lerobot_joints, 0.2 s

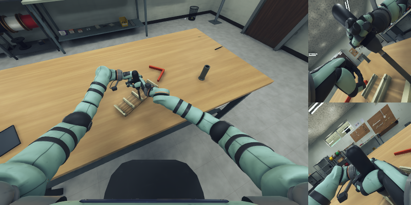R joints 48 16 -49 84 22 -16 115, 544 142 164, 0 99 -11, 100 -1 -5, 0, tips 12 35 101, 18 33 102, 3 25 97. L joints 52 19 -6 51 114 -82 -54, 626 89 91, 14 -54 -83, -25 79 -56, 0, tips 15 -35 90, 16 -44 91, 5 -36 58. Torso joints 227. Base. Head 0 48. Camera 145 1 578, 55 0 -83, 0 -100 0
{"right_j1.pos": 48.2, "right_j2.pos": 16.0, "right_j3.pos": -48.6, "right_j4.pos": 83.9, "right_j5.pos": 21.7, "right_j6.pos": -16.1, "right_j7.pos": 114.9, "right_grip.pos": 0, "right_thumb_x.pos": 11.6, "right_thumb_y.pos": 34.7, "right_thumb_z.pos": 100.6, "right_index_x.pos": 17.7, "right_index_y.pos": 32.7, "right_index_z.pos": 101.6, "right_middle_x.pos": 2.9, "right_middle_y.pos": 25.1, "right_middle_z.pos": 97.1, "left_j1.pos": 52.1, "left_j2.pos": 18.6, "left_j3.pos": -5.8, "left_j4.pos": 51.2, "left_j5.pos": 113.6, "left_j6.pos": -81.6, "left_j7.pos": -53.9, "left_grip.pos": 0, "left_thumb_x.pos": 14.7, "left_thumb_y.pos": -34.8, "left_thumb_z.pos": 89.9, "left_index_x.pos": 16.4, "left_index_y.pos": -44.0, "left_index_z.pos": 91.2, "left_middle_x.pos": 4.9, "left_middle_y.pos": -36.4, "left_middle_z.pos": 57.7, "t1.pos": 226.8, "forward.pos": 0.0, "left.pos": 0.0, "turn_left.pos": 0.0, "pan.pos": 0.0, "tilt.pos": 48.0}

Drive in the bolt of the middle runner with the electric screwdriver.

{"right_j1.pos": 47.8, "right_j2.pos": 15.7, "right_j3.pos": -48.6, "right_j4.pos": 83.2, "right_j5.pos": 21.3, "right_j6.pos": -15.1, "right_j7.pos": 114.7, "right_grip.pos": 0, "right_thumb_x.pos": 22.6, "right_thumb_y.pos": 53.6, "right_thumb_z.pos": 91.6, "right_index_x.pos": 6.7, "right_index_y.pos": 11.7, "right_index_z.pos": 83.6, "right_middle_x.pos": 2.3, "right_middle_y.pos": 22.4, "right_middle_z.pos": 94.9, "left_j1.pos": 52.2, "left_j2.pos": 18.6, "left_j3.pos": -5.7, "left_j4.pos": 51.0, "left_j5.pos": 113.7, "left_j6.pos": -81.6, "left_j7.pos": -53.9, "left_grip.pos": 0, "left_thumb_x.pos": 15.4, "left_thumb_y.pos": -36.3, "left_thumb_z.pos": 88.9, "left_index_x.pos": 16.6, "left_index_y.pos": -42.1, "left_index_z.pos": 90.1, "left_middle_x.pos": 4.9, "left_middle_y.pos": -36.4, "left_middle_z.pos": 57.6, "t1.pos": 226.6, "forward.pos": 0.0, "left.pos": 0.0, "turn_left.pos": 0.0, "pan.pos": 0.0, "tilt.pos": 48.0}
